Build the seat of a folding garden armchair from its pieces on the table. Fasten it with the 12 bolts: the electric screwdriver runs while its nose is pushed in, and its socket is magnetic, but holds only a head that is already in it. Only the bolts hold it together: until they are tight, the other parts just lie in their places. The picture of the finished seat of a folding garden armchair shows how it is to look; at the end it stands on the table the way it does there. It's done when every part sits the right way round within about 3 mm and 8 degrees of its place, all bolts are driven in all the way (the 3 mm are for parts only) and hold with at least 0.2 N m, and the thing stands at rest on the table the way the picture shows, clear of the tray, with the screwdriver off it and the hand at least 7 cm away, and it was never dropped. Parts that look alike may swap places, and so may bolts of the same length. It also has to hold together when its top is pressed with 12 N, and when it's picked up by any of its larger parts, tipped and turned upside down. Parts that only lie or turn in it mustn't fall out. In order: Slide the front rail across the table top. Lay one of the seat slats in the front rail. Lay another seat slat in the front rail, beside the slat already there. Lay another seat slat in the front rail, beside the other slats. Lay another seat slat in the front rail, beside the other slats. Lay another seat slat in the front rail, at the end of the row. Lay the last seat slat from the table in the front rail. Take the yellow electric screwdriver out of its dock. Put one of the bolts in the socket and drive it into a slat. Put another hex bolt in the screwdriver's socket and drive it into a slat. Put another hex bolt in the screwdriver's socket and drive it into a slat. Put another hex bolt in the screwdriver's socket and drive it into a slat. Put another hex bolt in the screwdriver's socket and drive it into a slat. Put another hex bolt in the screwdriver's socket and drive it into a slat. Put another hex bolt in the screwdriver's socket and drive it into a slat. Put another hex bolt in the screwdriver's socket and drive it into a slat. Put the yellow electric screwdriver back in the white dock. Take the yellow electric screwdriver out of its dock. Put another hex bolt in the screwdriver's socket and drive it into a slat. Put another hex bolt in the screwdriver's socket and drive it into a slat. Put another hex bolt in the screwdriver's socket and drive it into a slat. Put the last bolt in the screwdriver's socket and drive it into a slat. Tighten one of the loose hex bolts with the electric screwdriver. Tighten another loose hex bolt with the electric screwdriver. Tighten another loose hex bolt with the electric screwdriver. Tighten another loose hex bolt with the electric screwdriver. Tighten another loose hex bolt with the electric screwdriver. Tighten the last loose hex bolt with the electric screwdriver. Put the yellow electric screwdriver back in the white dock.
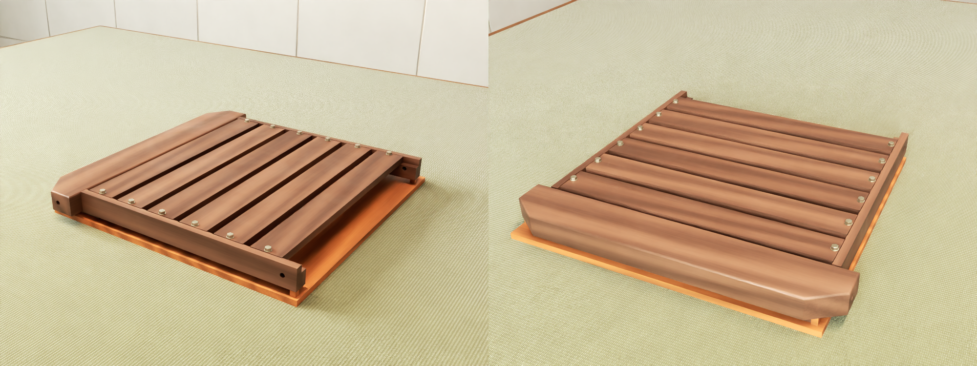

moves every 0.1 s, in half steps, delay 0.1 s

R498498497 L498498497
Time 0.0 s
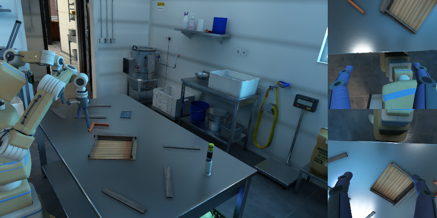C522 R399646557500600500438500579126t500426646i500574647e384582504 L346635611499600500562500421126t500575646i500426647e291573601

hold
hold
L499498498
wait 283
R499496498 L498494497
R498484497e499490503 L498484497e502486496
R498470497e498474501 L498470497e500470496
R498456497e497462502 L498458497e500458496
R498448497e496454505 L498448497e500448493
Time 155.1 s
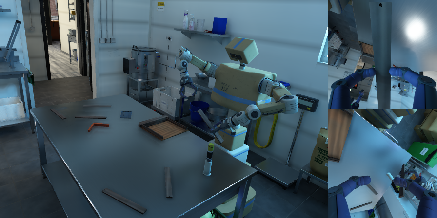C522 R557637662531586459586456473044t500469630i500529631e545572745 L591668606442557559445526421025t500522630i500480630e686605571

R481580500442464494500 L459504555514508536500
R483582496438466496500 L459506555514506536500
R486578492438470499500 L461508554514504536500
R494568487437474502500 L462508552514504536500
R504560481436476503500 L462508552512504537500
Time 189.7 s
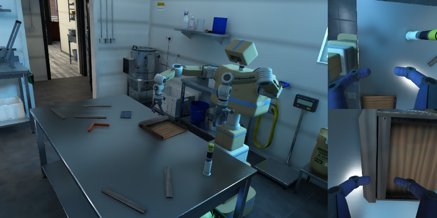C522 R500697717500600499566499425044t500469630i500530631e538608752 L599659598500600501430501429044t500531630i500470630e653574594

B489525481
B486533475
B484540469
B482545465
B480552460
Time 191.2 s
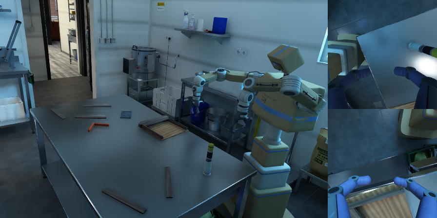C522 R583697725500600499530500405044t500469630i500530631e631608741 L625659575501600501407501464044t500531630i500470630e672574550

B479554459
B481548463
B483542468
B485536472
B489529478
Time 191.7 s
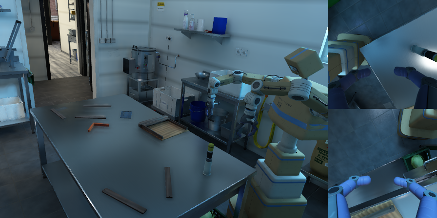C522 R611696719499600500517500401044t500469630i500530631e661608729 L631659565501600501403501477044t500531630i500470630e674574534

L503496501 B492520484
B494513490
hold
hold
hold
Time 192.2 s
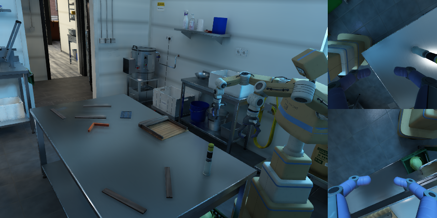C522 R621696716499600500511500401044t500469630i500530631e671608723 L633659561501600501402501482044t500531630i500470630e675574528

hold
hold
hold
hold
hold
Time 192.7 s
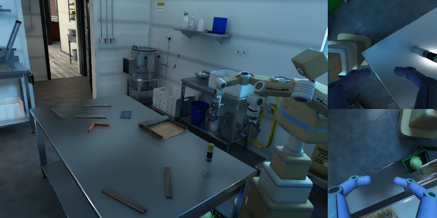C522 R621697716499600500511500401044t500469630i500530631e671608723 L633659561501600501402501482044t500531630i500470630e675574527

hold
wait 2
B500501499
B499505494
B498511486
B497517478
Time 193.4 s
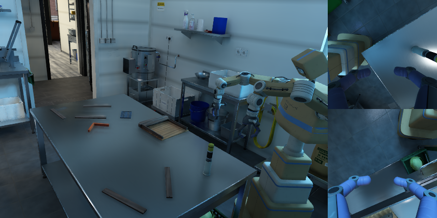C522 R622697717499600499510499401044t500469630i500530631e672608723 L633659561501600500401501484044t500531630i500470630e675574527

B495523470
B494530462
B494536454
B493541448
B492546441
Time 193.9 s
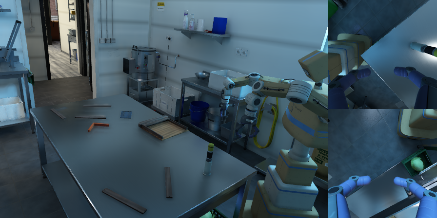C522 R637696717499600500499500400044t500469630i500530631e688608717 L630659561501600501400501495044t500531630i500470630e667574522

B492552434
B492557428
B491560424
B491562421
B491565417
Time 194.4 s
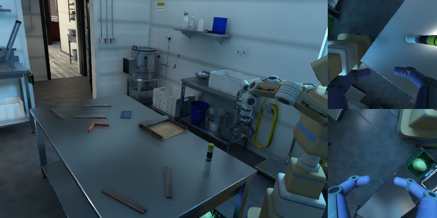C522 R672696710499600500472500404044t500469630i500530631e718608699 L624659562501600500402501522044t500531630i500470630e651574515

B491567416
B491569414
B491568414
B491569412
B491567415
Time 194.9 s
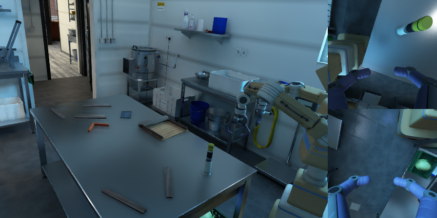C522 R708696691499600500444500417044t500469630i500530631e748608667 L617659565501600500414501551044t500531630i500470630e629574513

B491566416
B491563419
B491559425
B491558427
B492553433
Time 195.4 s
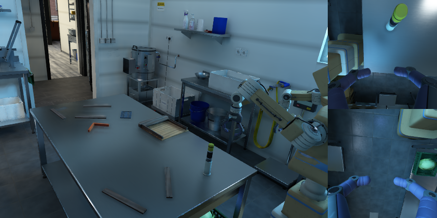C522 R736697664499600500422500437044t500469630i500530631e767608629 L612659570501600500432501574044t500531630i500470630e608574517

B493548439
B493543445
B493537453
B494533459
B496526467
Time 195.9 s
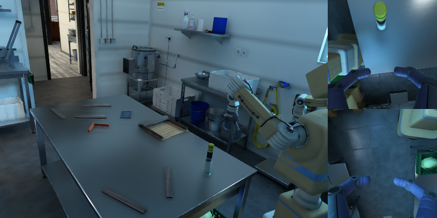C522 R749697643499600500412500453044t500469630i500530631e774608598 L609659574501600499447501585044t500531630i500470630e593574523

B497520474
B497513484
B498506492
hold
hold
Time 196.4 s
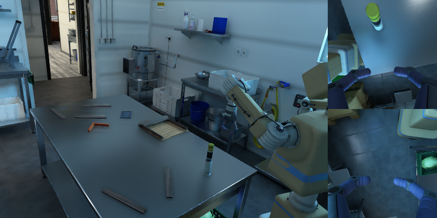C522 R753696633500600501408500460044t500469630i500530631e774608587 L608659576501600499454501589044t500531630i500470630e588574526

hold
hold
hold
hold
hold
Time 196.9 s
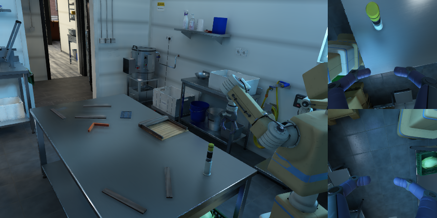C522 R753696633499600500408500460044t500469630i500530631e774608587 L608659576501600500454501589044t500531630i500470630e588574526

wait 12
L491498494500498500500
L470500486500492500500
L444500479500484500500
L418502472500478500500
L405502466500474500500
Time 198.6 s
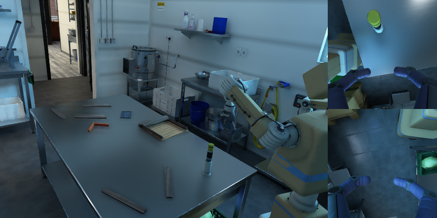C522 R753697633499600500408500460044t500469630i500530631e774608587 L602659574501600499449501586044t500531630i500470630e584574524

L395500462500470500500
L394500461500470500500
L393502459500470500500
L392502460500470500500
L395498462499470503500e476506473
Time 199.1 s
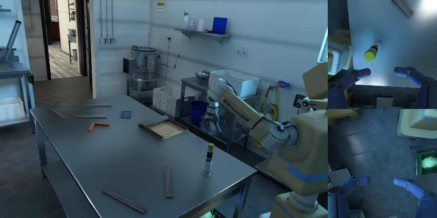C522 R753696633499600500408500460044t500469630i500530631e774608587 L578660566502600500431501572044t500531630i500470630e570577512

L398500463499470503500
L399508460501470502500
L407526458500470500500
L422548452499470503500
L438568447499468503500
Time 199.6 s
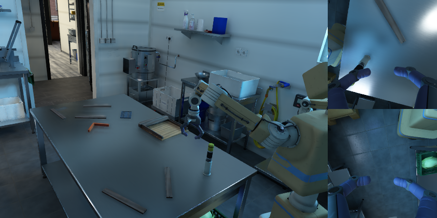C522 R753696633499600500408500460044t500469630i500530631e774608587 L549663556502600500413502549044t500531630i500470630e563581504

L448578445501470502500
L455580444501470502500
L456582442501470502500e475560471
L459584443500470500500
L460582445501472502500e484566475
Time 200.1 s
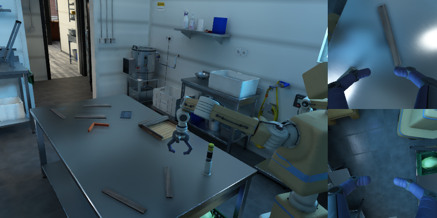C522 R753696633499600501408500460044t500469630i500530631e774608587 L534683542502600500403501522044t500531630i500470630e554594495

L463582445499472503500
L466582450501474502500
L475576464501480502500e499556498
L483572477501486502500
L491566487
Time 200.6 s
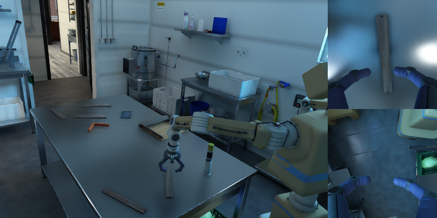C522 R753696633499600501408500460044t500469630i500530631e774608587 L525705530501600500400501500044t500531630i500470630e551609490

L498552494501498502500
L502534496
L503514498
L502500499
hold
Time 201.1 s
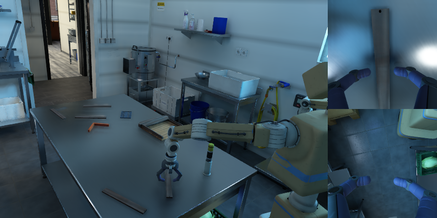C522 R753696633500600501408500460044t500469630i500530631e774608587 L523718528501600500400501496044t500531630i500470630e553617493

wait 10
L503498498
L504504500
L504512502t500497499
L504516502t500495499i500504500
L503518501t500493498i500508498
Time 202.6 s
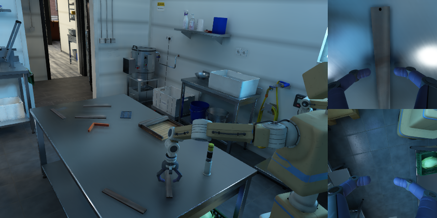C522 R753696633499600501408500460044t500469630i500530631e774608587 L523720529501600500400501496044t500530630i500470630e553618494

L502516499t500491497i500513496
L502512499t500490496i500515494
L503508498t500492497
L505506497t500504502i500495503
Lt500504503i500500503
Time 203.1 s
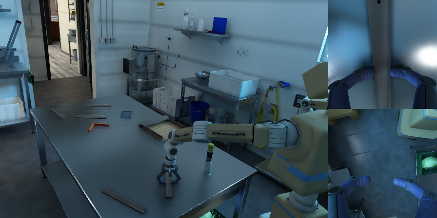C522 R753696633499600501408500460044t500469630i500530631e774608587 L523723529500600500400500496027t500522627i500479627e554621496

Lt500499501i500506500
L503506498t500494499i500511497
Lt500493499i500512496
Lt500491499i500514496
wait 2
Lt500491498i500514495
Li500515495
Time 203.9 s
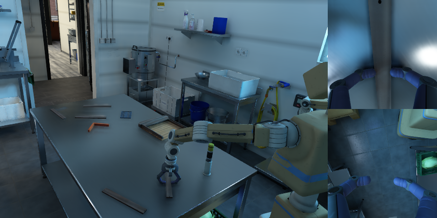C522 R753696633499600500408500460044t500469630i500530631e774608587 L523723529500600500400500496026t500523628i500480628e555621496

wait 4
L502502496
L502496496
L502490496
L502486496
L501474497i500515493
L501464497t500490496
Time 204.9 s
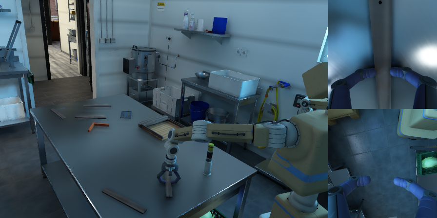C522 R753696633500600500408500460044t500469630i500530631e774608587 L523722529501600500400501496025t500523629i500480630e554620495

L503452498
L503448498
L503440498
L502438496
L502442496
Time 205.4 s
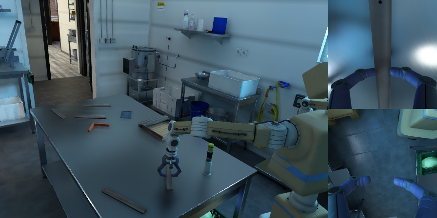C522 R753696633499600500408500460044t500469630i500530631e774608587 L523709529500600501400500496025t500523630i500480630e552613490

L502448496t500490495
L503460498
L503470501
L503482501
hold
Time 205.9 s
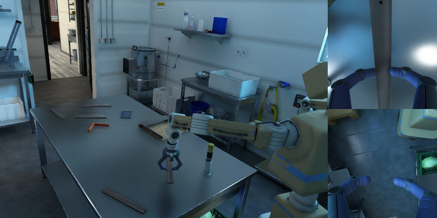C522 R753696633500600501408500460044t500469630i500530631e774608587 L523699529500600501400500496025t500523630i500481630e551607487

hold
hold
hold
Li500514493
hold
hold
hold
hold
hold
hold
hold
Lt500490494
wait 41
L503492501
L509478513
L517462530
